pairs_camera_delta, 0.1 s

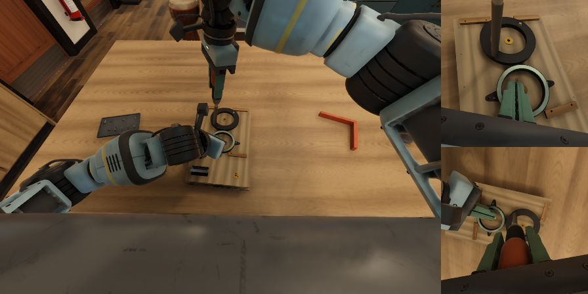R -14 -163 429, -9 55 83, -33 -80 50, 36. L -11 -25 513, 34 -11 93, 86 43 -27, 2. Base. Camera 475, 0 -51 -86

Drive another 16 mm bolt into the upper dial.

R: position x=+0 y=-3 z=+3 rotation rx=+1.0 ry=-8.2 rz=-13.7 grip=-36 | L: position x=-3 y=+7 z=+14 rotation rx=-1.5 ry=-1.5 rz=+0.3 grip=-2 | base forward=+0 left=+0 turn_left=+0.0
